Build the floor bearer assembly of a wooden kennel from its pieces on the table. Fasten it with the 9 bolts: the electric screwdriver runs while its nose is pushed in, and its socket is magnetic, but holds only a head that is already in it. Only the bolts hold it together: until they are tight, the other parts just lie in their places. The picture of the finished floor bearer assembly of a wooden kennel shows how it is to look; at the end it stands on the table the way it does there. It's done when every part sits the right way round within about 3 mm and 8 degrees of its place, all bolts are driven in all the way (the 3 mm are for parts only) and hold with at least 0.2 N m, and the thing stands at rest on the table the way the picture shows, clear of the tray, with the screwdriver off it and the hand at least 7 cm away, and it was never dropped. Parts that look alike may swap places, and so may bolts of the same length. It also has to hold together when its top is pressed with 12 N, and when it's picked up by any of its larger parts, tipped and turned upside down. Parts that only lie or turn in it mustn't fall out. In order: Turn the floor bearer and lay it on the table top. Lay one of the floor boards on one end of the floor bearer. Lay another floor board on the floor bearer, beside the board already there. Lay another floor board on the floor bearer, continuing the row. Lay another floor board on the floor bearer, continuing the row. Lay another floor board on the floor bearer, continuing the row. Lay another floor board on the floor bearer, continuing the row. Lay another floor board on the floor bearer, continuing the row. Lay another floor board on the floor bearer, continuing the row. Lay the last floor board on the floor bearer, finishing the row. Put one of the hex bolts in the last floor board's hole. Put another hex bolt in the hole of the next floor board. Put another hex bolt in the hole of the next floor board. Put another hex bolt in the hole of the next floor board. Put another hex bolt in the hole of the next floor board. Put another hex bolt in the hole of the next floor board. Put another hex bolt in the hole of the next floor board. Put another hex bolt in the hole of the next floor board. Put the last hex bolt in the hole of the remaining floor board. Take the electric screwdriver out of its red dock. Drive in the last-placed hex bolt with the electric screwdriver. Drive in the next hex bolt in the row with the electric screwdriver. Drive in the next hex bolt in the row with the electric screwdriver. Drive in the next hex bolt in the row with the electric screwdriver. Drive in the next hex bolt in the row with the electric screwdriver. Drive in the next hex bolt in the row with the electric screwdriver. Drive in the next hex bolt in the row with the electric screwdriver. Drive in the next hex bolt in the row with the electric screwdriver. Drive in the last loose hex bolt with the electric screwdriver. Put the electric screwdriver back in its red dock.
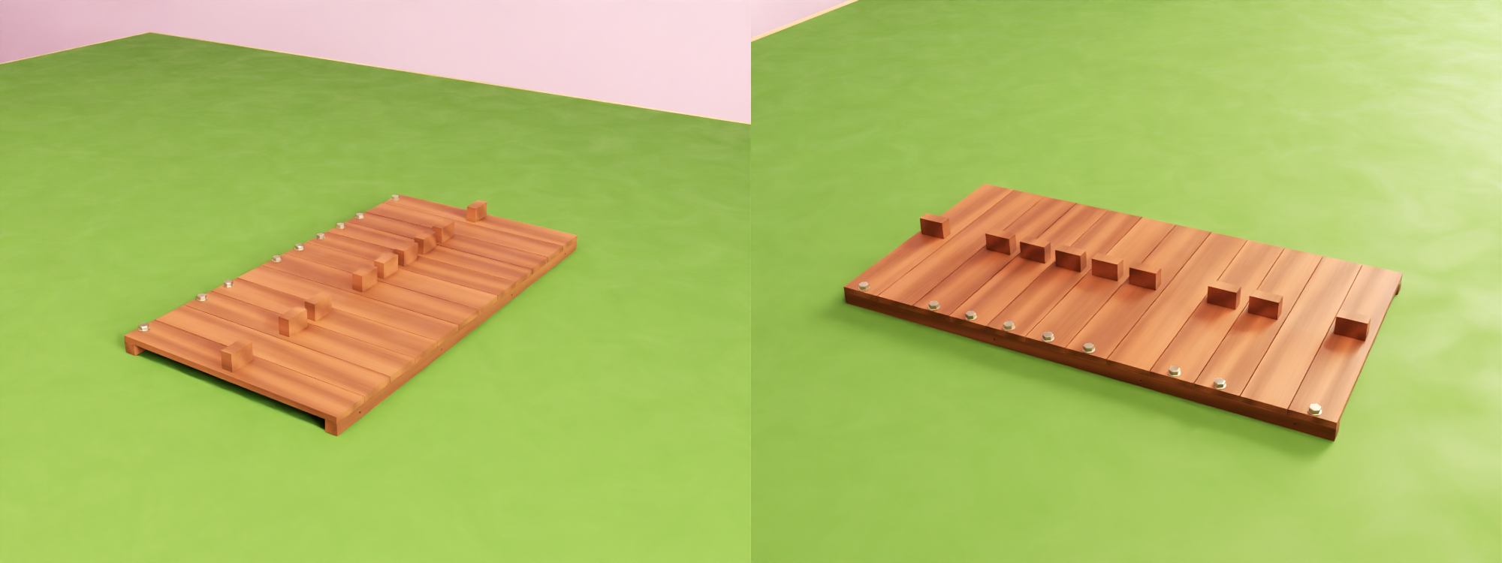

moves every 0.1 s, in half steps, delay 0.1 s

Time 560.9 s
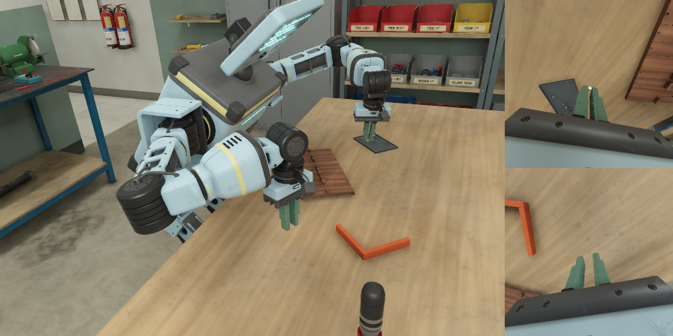C528 R511642451500600500422500438017e440603423 L589650576497599512402495517006e578587645

L451502426458574528500
L452506428461574533500
L452514428467572537500
L451514426472572541500
L451514426480572544500e521546404
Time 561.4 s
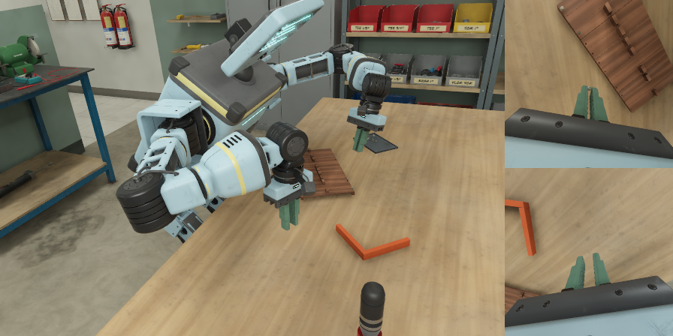C528 R511642451500600500422500438017e440602423 L577650559474596487432492573006e581595641

L456514431484568544500
L464522442491556536500
L473530460495540525500
L485530479497522513500
L495526494e498512483
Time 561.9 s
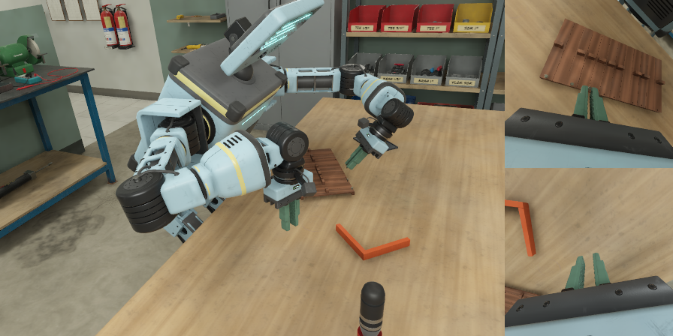C528 R511642451500600500422500438017e440602424 L565656541435576502491490599006e583608614

L500516500
L501506502
hold
hold
hold
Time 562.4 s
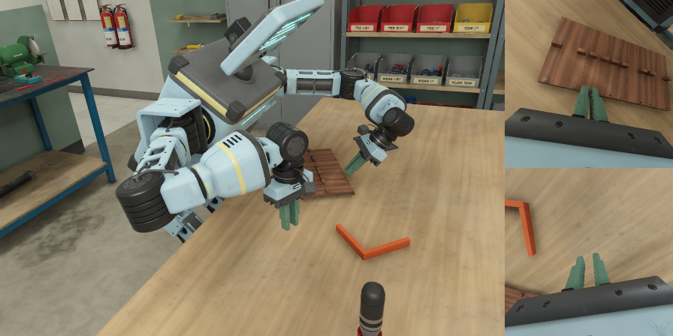C528 R511642451500600500422500438017e440601424 L564660540434575504494490599006e583610613

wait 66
L501504497496500500500
L500510496487502500500
L500512496484502499500
L499510498491500500500
L500506500
L500506500
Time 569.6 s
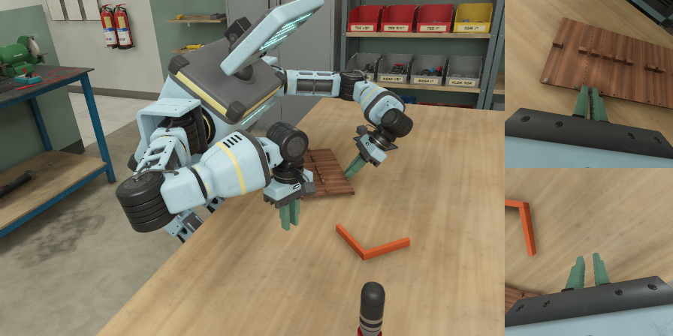C528 R511642451500600500422500438017e440601424 L564662539435576498495498600006e583612615

L500504500
L498504501
hold
L500502500
hold
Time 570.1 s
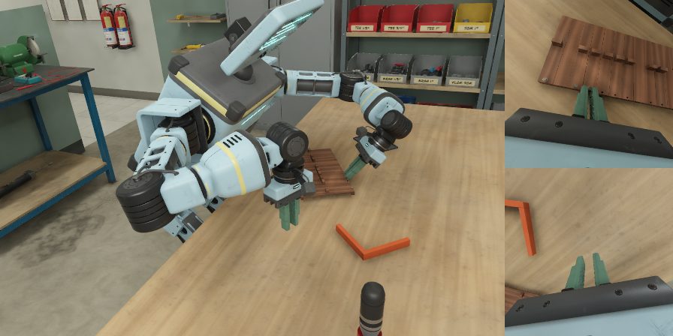C528 R511642451500600500422500438017e440601424 L564663539434575498495498600006e583612615

hold
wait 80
L500502500
L500504500500500500514
L499504498500500500506
hold
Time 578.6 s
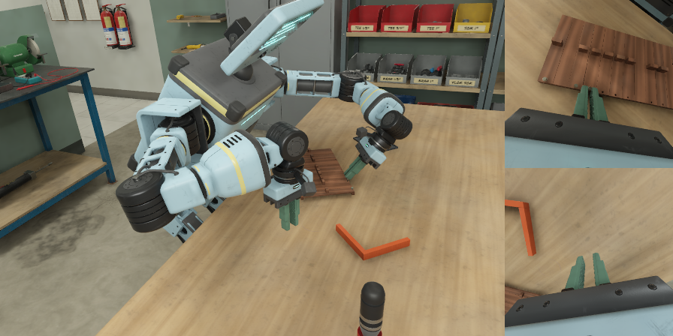C528 R511642451500600500422500438017e440601424 L564663539434575498495498600010e583613615

hold
hold
hold
L500498500
L500484500
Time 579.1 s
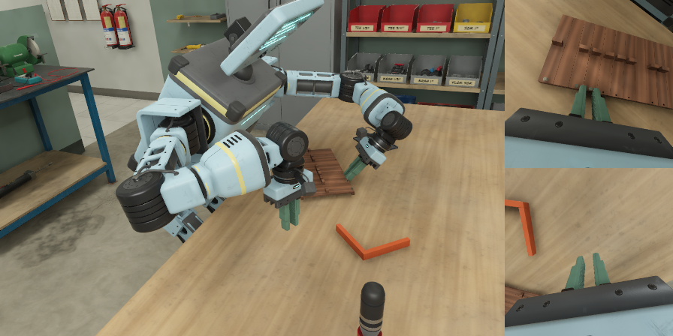C528 R511642451500600500422500438017e440601424 L564663539434575498495498600012e583613615

L501466502499498498500e502476508
L507458514501482493500
L514462529503464487500
L523474545506444481500
L529482557508428476500e486460622
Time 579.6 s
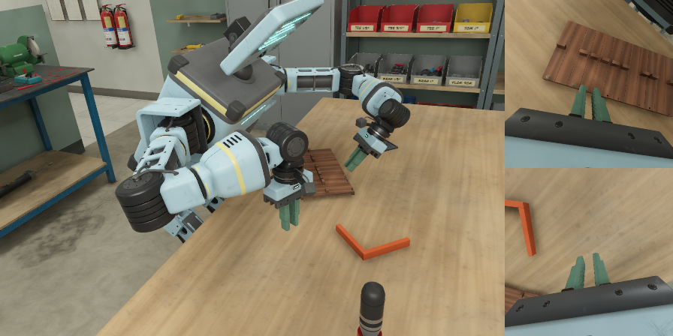C528 R511642451500600500422500438017e440601424 L565656542439579490482498598012e584607623

L530488563512422476500
L530488563516420478503
L529486562520420478500
L527488562524420481496e469464563
Re500500500 L526490561525418487500
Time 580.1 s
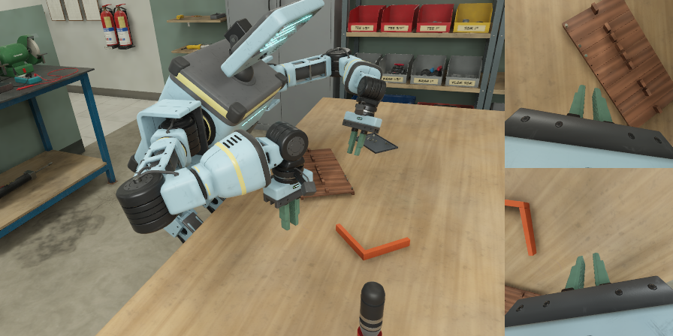C528 R511642451500600500422500438017e440602423 L573652558474592470422498562015e577598651

L527490558527418491500e481470530
L526496561529418496500
L529490557530420498500
L525498557531420504500
L525496554529420508500e500482496
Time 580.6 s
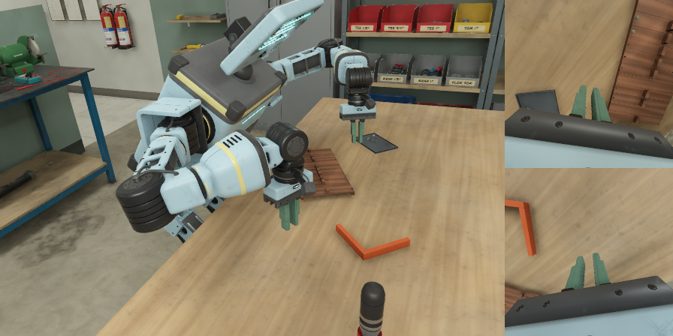C528 R511642451500600500422500438017e440602424 L580650573499598482400498499011e573591659

Re502504499 L525498554528420511500
L527500553525420514503e499492498
L524502553523420520500
L530496550520418521496
L528506551517420525500
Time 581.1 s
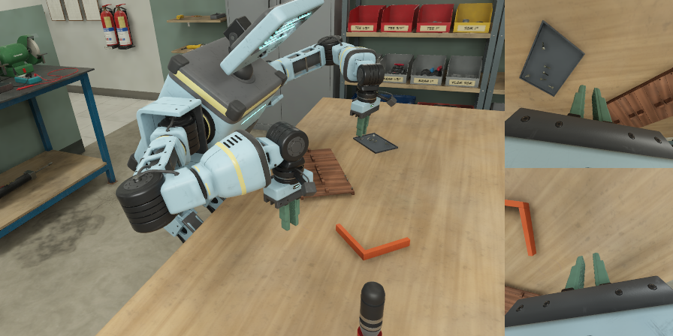C528 R511642451501600500422500438017e440601424 L587649589490599507433499425014e572589659

L530508550511420526500e491510518
L531508552507420528500
L531506552504420529500
L531506552499420530500
L534508550496422527500
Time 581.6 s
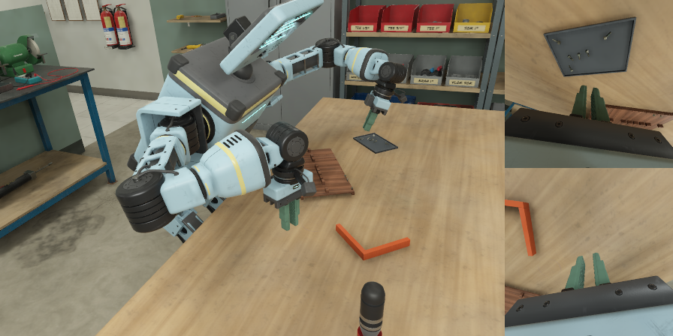C528 R511642451500600500422500438017e440601424 L595651603461592498503499400010e570593664

L534508550490422525500e472518541
Re502504499 L533510546489428523500
L526522538490444516500e474518533
Re502506499 L518536527492462511500
L511532512495480503500e491504509
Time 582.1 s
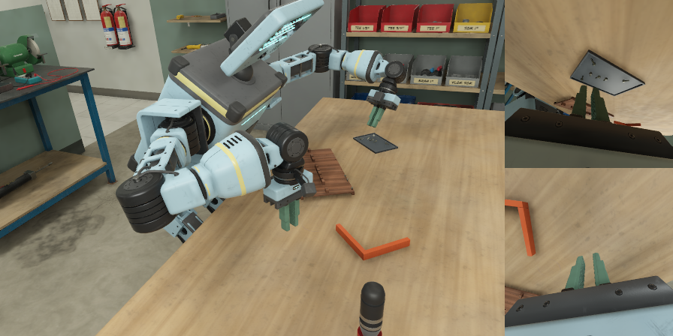C528 R511643451500600500422500438017e440602424 L603654615454581462564501423010e563600674

Re502506499 L501532506
L501512497499500498500e503496496
Re502510499
Le503490496
Re502508499
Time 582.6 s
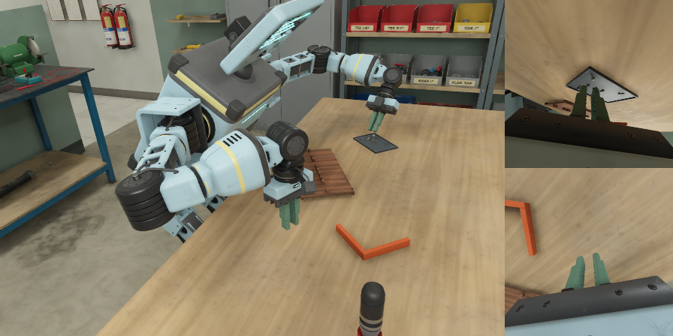C528 R511642451501600500422500438017e440601424 L605659616457579456571499430010e562601676

Le501492497
Re502508499
Le501492497
Re502510499
Le501492497
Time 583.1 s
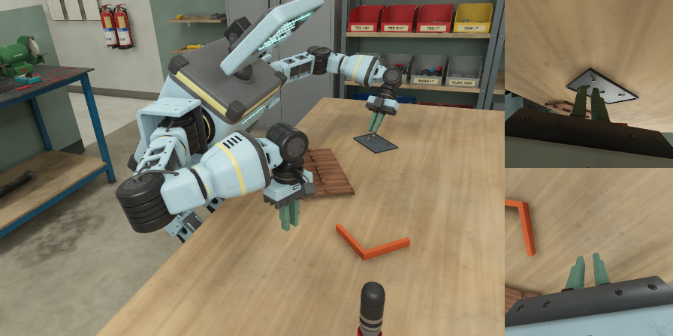C528 R511643451500600500422500438017e440601424 L605660617457579457571500429010e562602676

Re502510499 L496506502501500502500
L502498499e501492497
Re502508499
Le502490499
hold
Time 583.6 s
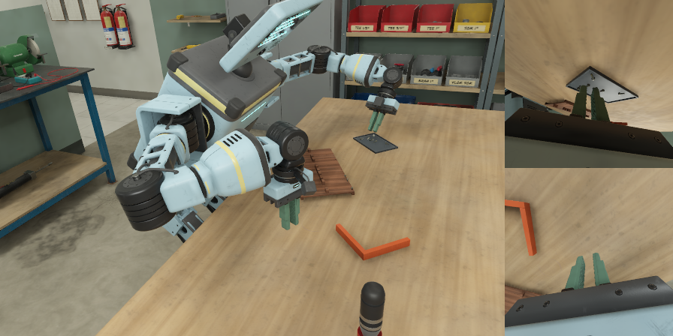C528 R511642451501600500422500438017e440601424 L605659616457579456571499429010e562601676

hold
hold
hold
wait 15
L496500497500502500500
L487504488500506500500
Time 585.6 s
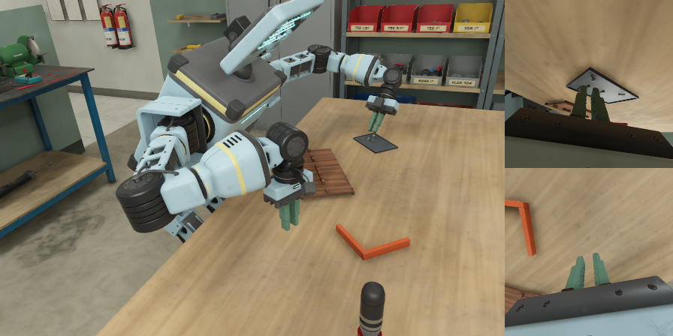C528 R511642451500600500422500438017e440602424 L605660617456579456571500429010e562601676

L479508481500508500500
L479512481500510500500
L484512486500508500500
L491512491
L495512496500502500500
